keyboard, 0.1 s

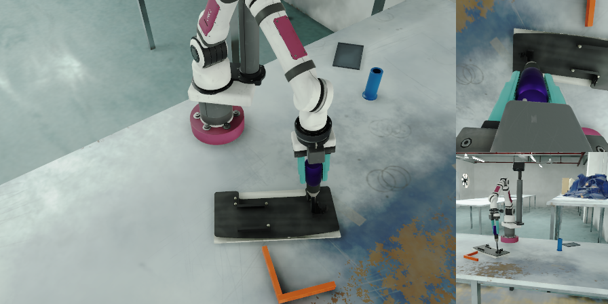R 150 683 505, 12 99 1, -99 12 -3, 37. Camera 857, -5 76 65, 100 6 0

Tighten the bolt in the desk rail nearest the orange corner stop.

> a3 f1 l1 x37
